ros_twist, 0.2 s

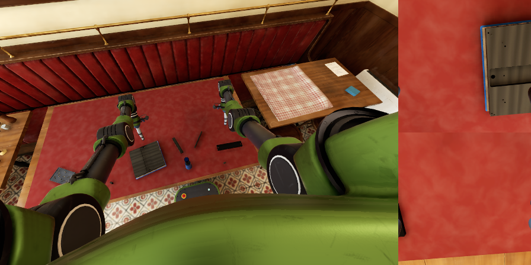R 605 -315 939, 0 0 -100, 100 0 0, 126, tips 0 -75 146, 12 74 147, -12 74 147. L 621 279 940, 0 0 -100, -100 0 0, 126, tips 0 75 145, 12 -74 147, -12 -74 147. Base. Camera 98 -14 1781, 43 -10 -90, -23 -97 0

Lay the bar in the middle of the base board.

right_twist: {linear: {x: -0.048, y: -0.013, z: -0.053}, angular: {x: 0.00, y: 0.00, z: 0.00}}
right_gripper: {position: 0.113}
right_thumb: {thumb_x: 0.000, thumb_y: 0.060, thumb_z: 0.000}
right_index: {index_x: 0.000, index_y: -0.060, index_z: 0.000}
right_middle: {middle_x: 0.000, middle_y: -0.060, middle_z: 0.000}
left_twist: {linear: {x: 0.000, y: 0.000, z: 0.000}, angular: {x: 0.00, y: 0.00, z: 0.00}}
left_gripper: {position: 0.126}
left_thumb: {thumb_x: 0.000, thumb_y: 0.000, thumb_z: 0.000}
left_index: {index_x: 0.000, index_y: 0.000, index_z: 0.000}
left_middle: {middle_x: 0.000, middle_y: 0.000, middle_z: 0.000}
cmd_vel: {linear: {x: 0.000, y: 0.000}, angular: {z: 0.00}}
